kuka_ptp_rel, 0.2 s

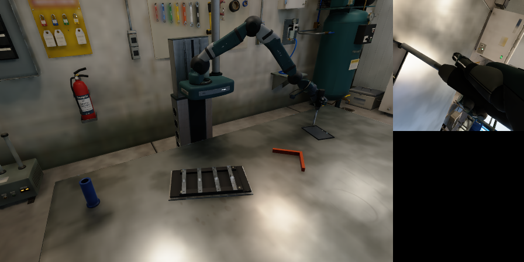R joints -52 50 93 -20 -86, 520 544 148, 86 14 -48, -30 91 -28, 0, tips 66 96 79, 21 35 76, 5 32 69. Torso joints 645. Base. Camera 1211 -544 600, -81 35 -47, 42 91 -5

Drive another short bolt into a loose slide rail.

PTP_REL {A1 -0.43, A2 -1.38, A3 2.62, A4 -1.52, A5 -0.15}
